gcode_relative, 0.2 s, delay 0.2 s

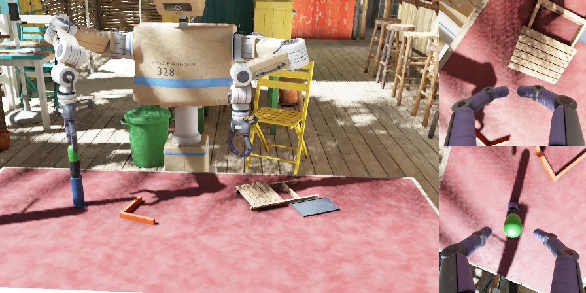R 472 -333 238, 0 0 -100, 87 50 0, 70, tips 0 -43 146, 0 43 147. L 343 236 151, 0 0 -100, 69 73 0, 12, tips 0 15 129, 0 -13 130. Base. Camera 1935 248 828, -93 -5 -37, -5 100 0

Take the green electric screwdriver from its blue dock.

T1 G91 G1 X0.3 Y-0.7 Z-25.9 A0.0 B0.2 C0.1 S38.0
T1 M100 (thumb) 0.0 13.1 -2.0
T1 M100 (index) 0.0 -17.4 -4.0
T2 G91 G1 X0.0 Y0.0 Z0.0 A0.0 B0.0 C0.0 S12.6
